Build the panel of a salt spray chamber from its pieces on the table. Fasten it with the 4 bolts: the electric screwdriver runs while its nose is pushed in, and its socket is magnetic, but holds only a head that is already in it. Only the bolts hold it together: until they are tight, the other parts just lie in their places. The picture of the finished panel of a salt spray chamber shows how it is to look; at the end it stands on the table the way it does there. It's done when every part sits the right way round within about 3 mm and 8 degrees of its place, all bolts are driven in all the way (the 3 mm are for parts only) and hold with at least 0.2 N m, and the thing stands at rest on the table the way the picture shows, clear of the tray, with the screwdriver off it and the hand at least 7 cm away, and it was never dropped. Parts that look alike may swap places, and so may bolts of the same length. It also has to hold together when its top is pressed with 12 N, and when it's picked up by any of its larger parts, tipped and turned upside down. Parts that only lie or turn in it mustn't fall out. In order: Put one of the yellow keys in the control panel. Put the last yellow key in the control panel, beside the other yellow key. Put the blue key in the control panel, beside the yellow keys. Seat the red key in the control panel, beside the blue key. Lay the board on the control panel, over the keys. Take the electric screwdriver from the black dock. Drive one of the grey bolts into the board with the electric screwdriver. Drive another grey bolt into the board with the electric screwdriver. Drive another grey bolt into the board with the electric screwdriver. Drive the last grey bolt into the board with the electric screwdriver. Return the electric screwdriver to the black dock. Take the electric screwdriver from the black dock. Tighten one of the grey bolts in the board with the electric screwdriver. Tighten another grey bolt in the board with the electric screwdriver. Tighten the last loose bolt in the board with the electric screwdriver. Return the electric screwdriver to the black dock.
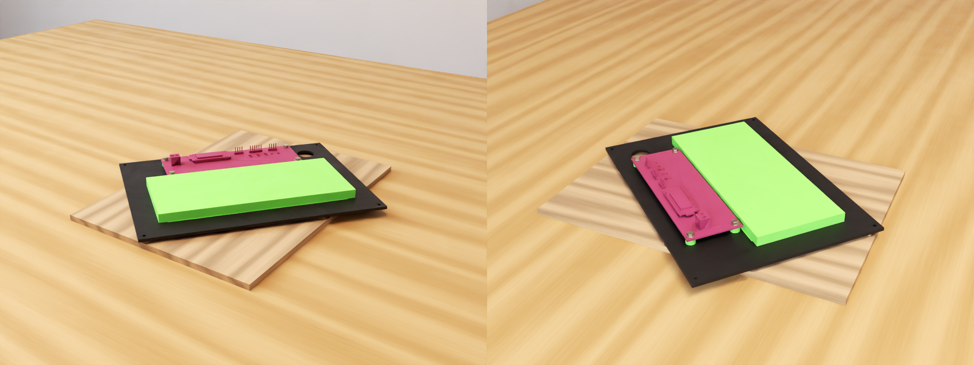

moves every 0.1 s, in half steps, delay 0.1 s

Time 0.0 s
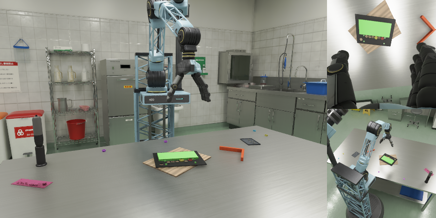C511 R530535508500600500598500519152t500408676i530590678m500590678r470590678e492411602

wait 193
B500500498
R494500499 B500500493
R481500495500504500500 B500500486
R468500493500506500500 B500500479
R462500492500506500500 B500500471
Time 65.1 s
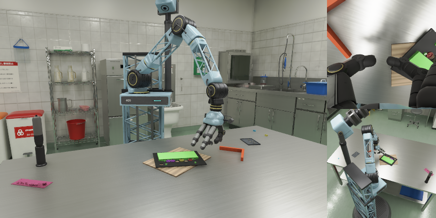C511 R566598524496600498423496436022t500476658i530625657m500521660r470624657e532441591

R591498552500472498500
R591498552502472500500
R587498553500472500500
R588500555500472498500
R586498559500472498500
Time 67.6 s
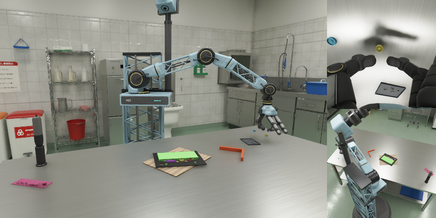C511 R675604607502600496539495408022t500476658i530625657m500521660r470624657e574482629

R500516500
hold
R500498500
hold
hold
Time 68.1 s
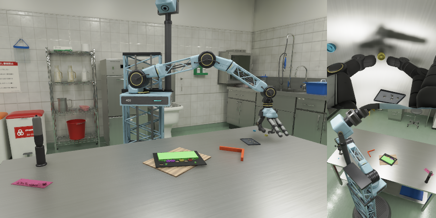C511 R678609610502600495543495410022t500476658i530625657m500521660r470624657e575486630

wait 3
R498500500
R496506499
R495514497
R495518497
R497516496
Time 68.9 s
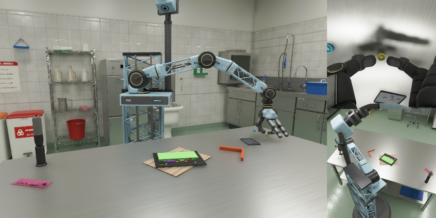C511 R677611609503600495543495410022t500476658i530625657m500521660r470624657e575486630

R500508498
hold
hold
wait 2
Rt500506500m500497500
Rt500507500m500495500
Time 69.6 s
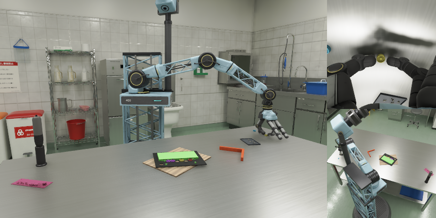C511 R677613609503600495543495410022t500476658i530625657m500521660r470624657e576487629

hold
Rt500504500m500495500
Rt500499500m500499500
Rt500500498i500498502m500496498r500498502
Rt500501498i500494505m500495497r500493506
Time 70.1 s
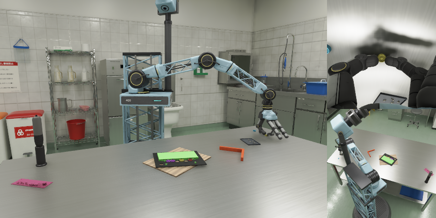C511 R677612609503600495543495410013t500481659i530625657m500518661r470624657e576487629

Rt500502498i500493506m500495497
R498492500t500504499i500492506m500494498r500492506
R498480500i500492506r500492506
R500470500i500492506r500492506
R498468500i500492505r500492505
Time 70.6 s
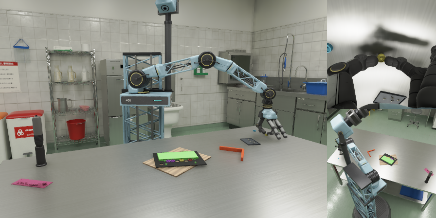C511 R677611609503600495543495410012t500481658i530616664m500517660r470616664e575486629

R498478500i500492505m500494497r500492505
R498490500500500502500t500503498i500492505r500492505
Ri500492505r500492505
Ri500492505r500492505
Ri500494503r500493503
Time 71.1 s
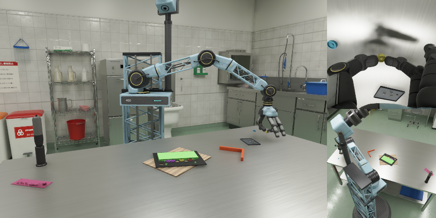C511 R677606609502600496543495410012t500481658i530603673m500517660r470603673e575483630

hold
Rr500497501
Ri500498501r500497501
Ri500497501r500498501
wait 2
R493498495500502500500i500499500
R481496481500508500500
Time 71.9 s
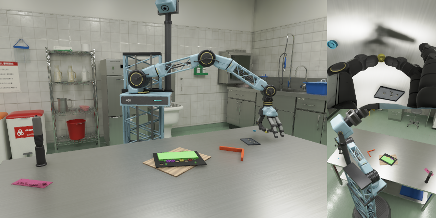C511 R677606609502600496543495410012t500481658i530595676m500517660r470595676e575484630

R464492463498516500500
R444490444498522500500
R430490432498526500500
R425488427498530502500
R423486427496530503500
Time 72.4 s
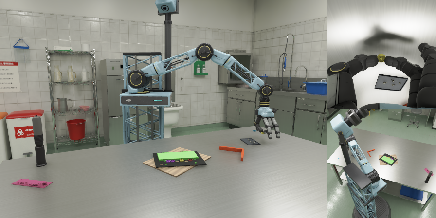C511 R664605596501600494526494404012t500481658i530594676m500517660r470595676e570474626

R424488429496530503500
R421488428496530503500
R421488428498530502500
R422488432498530502500
R418490434498530502500
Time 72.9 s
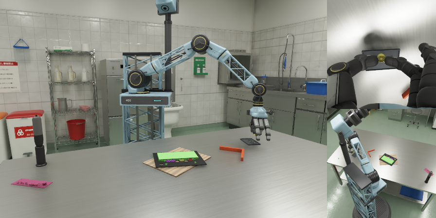C511 R644602577498600492499492400012t500481658i530594676m500517660r470595676e563462620

R417490436496528503500
R414492433496530503500
R416492432496530503500
R416494432499530504500
R417494436498528502500
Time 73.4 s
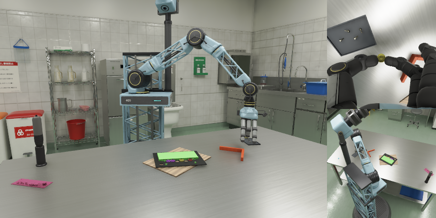C511 R622600559494599491472489405012t500481658i530594676m500517660r470595676e556453614

R415496439498528502500
R415496439496530503500
R415496439496530503500
R414496441496530503500
R410498442498530502500
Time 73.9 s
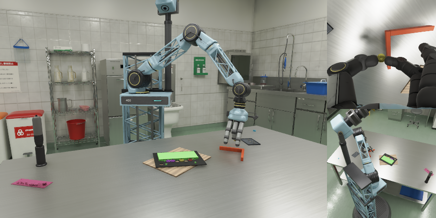C511 R602599544490599491450487415012t500481658i530594676m500517660r470595676e550449608

R410500442498530502500
R408500442496528503500
R408500444496528503500
R407500448496530503500
R407500448496530503500
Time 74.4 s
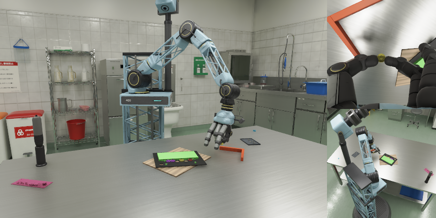C511 R576599527486599492427484434012t500481658i530594676m500517660r470595676e544446600

R407502450496530503500
R407504452498530502500
R405506452498530502500
R405506452496530503500
R406506454496530503500
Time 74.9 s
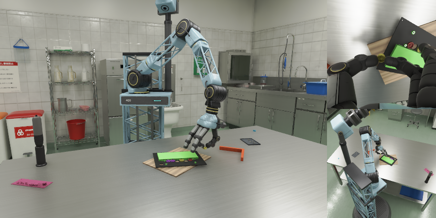C511 R551600514482598494412482457012t500481658i530594676m500517660r470595676e538446592

R406506456496530503500
R402504455496532503500
R402506457496530503500
R406510458498528502500
R426516465498524500500
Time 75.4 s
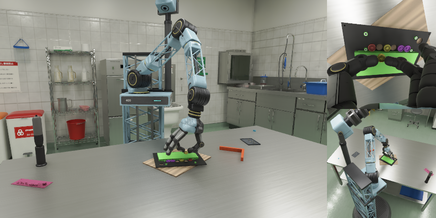C511 R528601503480598496404479481012t500481658i530594676m500517660r470595676e532448582

R456524479498514500500
R483526493498506500500
hold
R500504500
hold
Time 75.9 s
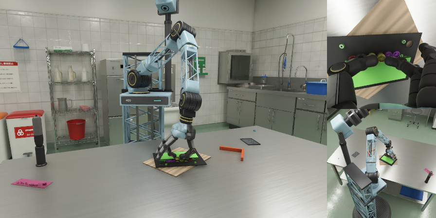C511 R517607498479598498403479493012t500481658i530594676m500517660r470595676e529452576

R500500500
hold
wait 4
R500502500
R500506502
R499508504
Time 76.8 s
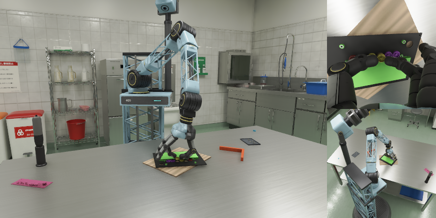C511 R517607498479598498403479493012t500481658i530594676m500517660r470595676e529452576

R499510504
R500510502
hold
hold
hold
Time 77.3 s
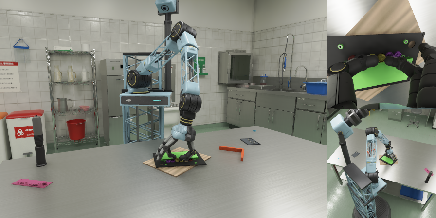C511 R517609499479598498403479493012t500481658i530594676m500517661r470595676e530453575

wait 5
Rm500495497
Rt500501500m500498499
R498500502t500499500m500501500
hold
R500498500t500498500m500501500
R500498500m500502500
Rt500497500i500506497m500503500r500505497
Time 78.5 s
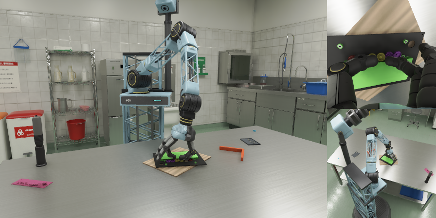C511 R517609499479598498403479493014t500480658i530594676m500518661r470595676e529453576

Ri500518491r500516491
Rt500498500i500520489r500517491
Ri500518489r500515491
Rr500511493
Ri500505496r500508495
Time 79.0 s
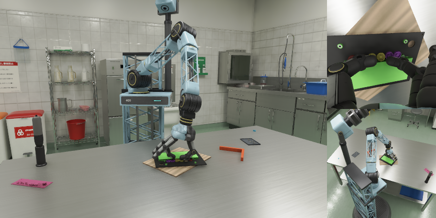C511 R517609499479598498403479493019t500478658i530613666m500521661r470611667e530453576

hold
hold
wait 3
R498496500t500502500i500507494m500496499r500506495
R496488501501500496500t500505500m500494499
R490484502501500492500i500506495
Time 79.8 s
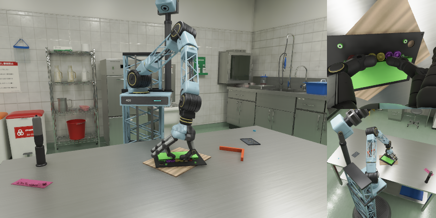C511 R517608499479598498403479493019t500478658i530619662m500520661r470619662e529453576

R482490501502500486500t500501500i500501499m500498499r500502498
R478500502503500481500t500502499i500494505m500496498r500497502
R475502498503502481500t500502499i500493506m500495498r500493506
R480502501502502486500i500492506r500493506
R492500501501500492500t500503499i500492506r500492506
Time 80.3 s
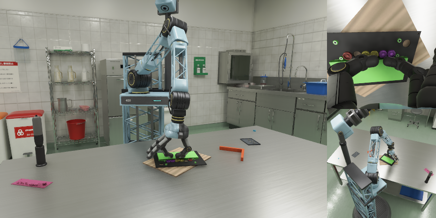C511 R512607499492600500401492493006t500482657i530619661m500512658r470620661e517447570

R498500500t500500501i500506495m500503502r500506495
Ri500509493m500504502
hold
R500500500
R500502500
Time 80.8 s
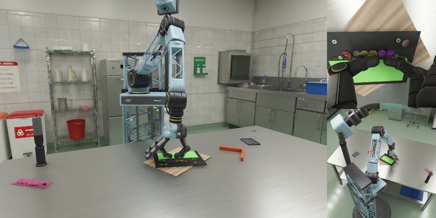C511 R512607499494600500400494493008t500483658i530624658m500514660r470624657e513445569

R500504500
R500504500
R502504500
R502506500
R502506500
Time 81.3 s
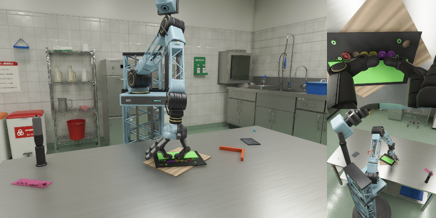C511 R512608499494600500400494493008t500483658i530624657m500515660r470625657e513446568

R500506500
R500506500
hold
hold
hold
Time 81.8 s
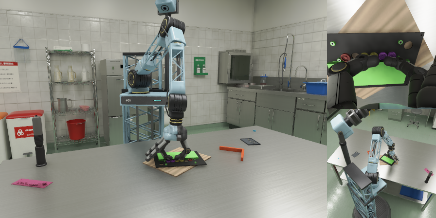C511 R513609499494600500400494493008t500483658i530624657m500515660r470625657e513447568

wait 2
R502494502t500497500m500503500
R508484501t500493500m500507500
R516478499
R522482498
R522488498
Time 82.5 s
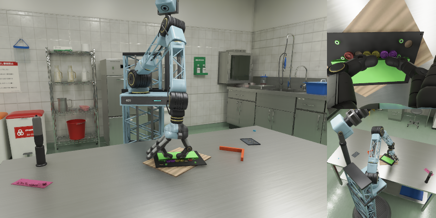C511 R514607499495600500400495493018t500479658i530624657m500520660r470625657e514446569

hold
hold
hold
hold
R500500500
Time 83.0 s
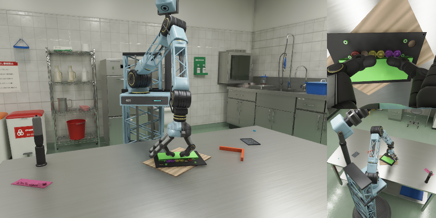C511 R517605499494600500400494493022t500476658i530624657m500521660r470625657e515446571

hold
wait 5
R514496510500492500500
R534492521500480498500
R558486535502466498500
R574482545502456500500
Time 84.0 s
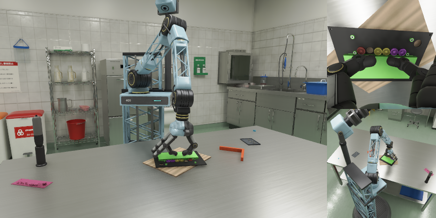C511 R522604502495600500402495483022t500476658i530624657m500521660r470625657e516444572

R585482551502448500500
R588486559502446498500
R588492559502446498500
R590494556502446498500
R592494558502448500500
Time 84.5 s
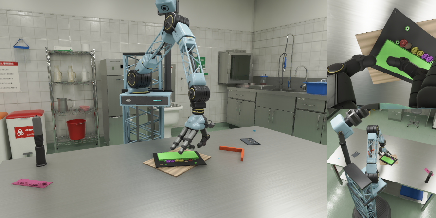C511 R544601516497600499420497440022t500476658i530624657m500521660r470625657e520439580

R591492560502448500500
R587490563502448498500
R583490564502448498500
R581492562502448498500
R583494564502448498500
